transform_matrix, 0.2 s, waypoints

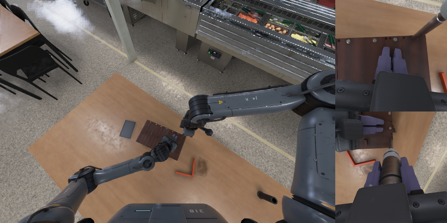R 356 -106 323, -1 1 -100, 96 -27 -1, 34. L 341 -46 173, 51 -38 -77, -59 -80 0, 8. Base. Head 0 68. Camera 217 0 950, 38 0 -93, 0 -100 0
right matrix: 0.270 0.963 -0.006 0.356 0.963 -0.270 0.014 -0.106 0.012 -0.010 -1.000 0.323; gripper: 0.034
left matrix: 0.623 -0.595 0.509 0.341 -0.460 -0.804 -0.377 -0.046 0.633 0.001 -0.774 0.173; gripper: 0.008
base: 0.000 0.000 0.000
head: 0.001 1.186

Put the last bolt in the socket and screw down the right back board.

right matrix: 0.270 0.963 -0.003 0.356 0.963 -0.270 0.016 -0.106 0.015 -0.007 -1.000 0.324; gripper: 0.000
left matrix: 0.625 -0.594 0.507 0.340 -0.459 -0.804 -0.378 -0.046 0.632 0.003 -0.775 0.170; gripper: 0.009
